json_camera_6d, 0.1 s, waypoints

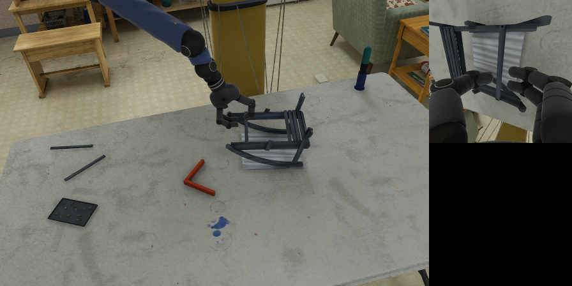R 105 -85 1415, 51 66 55, -86 36 37, 26, tips 0 -25 159, 15 24 160, -15 24 160. Base. Camera 1038, -7 -75 -66
{"arm": {"position": [0.105, -0.085, 1.415], "rotation": [-0.049, 0.659, -0.751, -0.857, 0.358, 0.370], "gripper": 0.026, "thumb": [0.000, -0.025, 0.159], "index": [0.015, 0.024, 0.160], "middle": [-0.015, 0.024, 0.160]}, "base": [0.000, 0.000, 0.000]}

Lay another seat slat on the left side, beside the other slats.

{"arm": {"position": [0.111, -0.086, 1.415], "rotation": [-0.038, 0.659, -0.751, -0.933, 0.246, 0.263], "gripper": 0.026, "thumb": [0.000, -0.026, 0.159], "index": [0.015, 0.024, 0.160], "middle": [-0.015, 0.024, 0.160]}, "base": [0.000, 0.000, 0.000]}
